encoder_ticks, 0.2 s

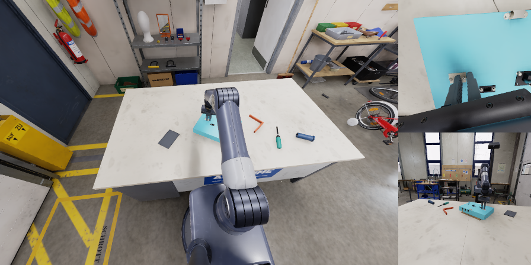R joints 0 77 43 0 61 -161, 685 3 80, -1 0 -100, -31 -95 1, 12. Torso joints 586. Base. Head -6 54. Camera 14 146 843, 58 -6 -81, -10 -99 0
2044,2920,2535,2043,2738,212,12,586,0,0,2048,1981,2662

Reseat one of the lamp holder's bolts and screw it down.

2043,2929,2531,2043,2735,213,13,586,0,0,2048,1980,2662
